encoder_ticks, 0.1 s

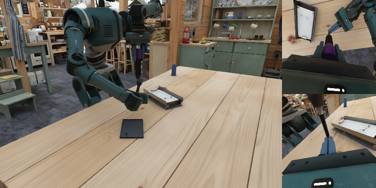R joints 52 38 -77 54 -36 95 -118, 414 -168 76, -48 84 -23, 87 50 0, 2. L joints 108 -15 -102 66 -67 83 55, 410 -159 268, 0 0 -100, -38 -92 0, 35. Torso joints 402. Base. Camera 939 -918 436, -52 77 -36, 83 56 0
2637,2478,1176,2663,1636,3133,702,2,3279,1877,893,2801,1286,2994,2679,35,402,0,0,2048

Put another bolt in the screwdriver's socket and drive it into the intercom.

2637,2478,1176,2663,1636,3133,702,14,3279,1878,894,2802,1287,2992,2678,0,402,0,0,2048
